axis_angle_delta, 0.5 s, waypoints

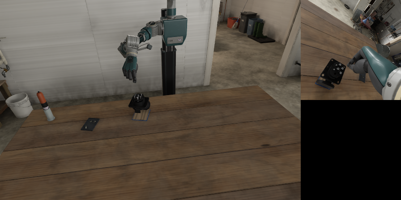R 707 -353 266, 5 3 -100, 96 -29 4, 0, tips 10 47 123, 18 46 124, 6 44 72, -10 41 64, -21 39 58. Base. Camera 1659 -337 761, -83 6 -56, 11 99 -6

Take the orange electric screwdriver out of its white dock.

position: 0.0 0.0 6.6; rotation: 0.35 -0.91 0.24 0.1; thumb: 0.5 -0.4 0.2; index: -0.1 0.5 0.2; middle: 0.0 0.0 0.2; ring: 0.0 0.0 0.2; little: 0.0 0.0 0.1
base: 0.0 0.0 0.0
